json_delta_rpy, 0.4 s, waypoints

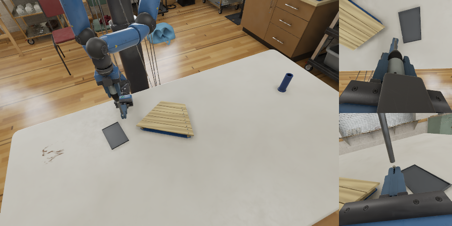R 412 -183 78, 96 -26 -9, -26 -97 0, 2. L 421 -186 250, 1 0 -100, -22 -98 0, 33. Base. Camera 1102 -160 832, -61 20 -76, 38 92 -6

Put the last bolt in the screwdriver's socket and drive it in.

{"right": {"position": {"x": -0.7, "y": -0.2, "z": -0.1}, "rotation": {"roll": 0.6, "pitch": 0.4, "yaw": 0.0}, "grip": 0.00}, "left": {"position": {"x": 1.9, "y": -0.8, "z": -4.0}, "rotation": {"roll": 0.0, "pitch": 0.9, "yaw": -0.1}, "grip": 0.00}, "base": {"forward": 0.0, "left": 0.3, "turn_left": 0.0}}
